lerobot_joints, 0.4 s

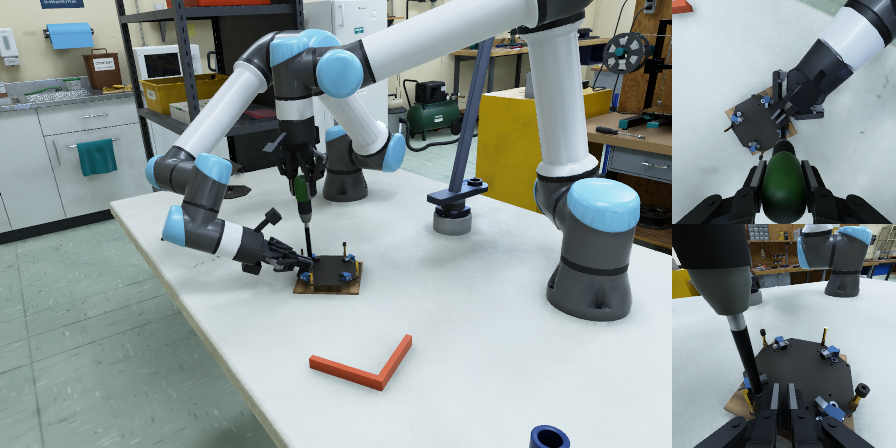R joints 18 46 78 66 57 21, 460 -11 804, -85 28 -45, 33 94 -4, 7. L joints 36 13 96 108 88 58, 432 -28 969, -4 -2 -100, 37 -93 1, 36. Camera 917 860 1295, -50 -78 -38, -83 55 -5
{"right_j1.pos": 18.2, "right_j2.pos": 46.0, "right_j3.pos": 78.5, "right_j4.pos": 66.4, "right_j5.pos": 57.5, "right_j6.pos": 21.3, "right_grip.pos": 8, "left_j1.pos": 36.1, "left_j2.pos": 13.2, "left_j3.pos": 95.6, "left_j4.pos": 107.9, "left_j5.pos": 87.8, "left_j6.pos": 58.0, "left_grip.pos": 42}

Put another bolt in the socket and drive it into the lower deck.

{"right_j1.pos": 18.4, "right_j2.pos": 46.1, "right_j3.pos": 78.9, "right_j4.pos": 67.6, "right_j5.pos": 57.7, "right_j6.pos": 22.0, "right_grip.pos": 10, "left_j1.pos": 35.3, "left_j2.pos": 13.6, "left_j3.pos": 95.2, "left_j4.pos": 107.2, "left_j5.pos": 86.7, "left_j6.pos": 57.2, "left_grip.pos": 31}
